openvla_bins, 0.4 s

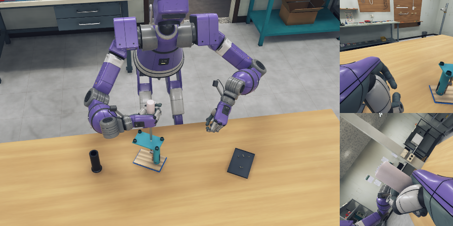R -45 -34 1484, 54 -63 56, 84 39 -37, 0, tips 35 63 103, 20 36 69, 6 36 69, -9 32 64. L 161 66 1588, -56 62 55, 0 -66 75, 3, tips 17 -34 106, 18 -60 108, 6 -44 74, -10 -40 66. Base. Camera 1362, 3 -69 -72

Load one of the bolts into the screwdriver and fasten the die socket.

127 130 131 128 128 128 0 128 128 128 128 128 128 127 128 128 128 128 128 128 128 128 128 128 128 6 128 128 128 128 128 128 128 128 128 128 128 128 128 128 128
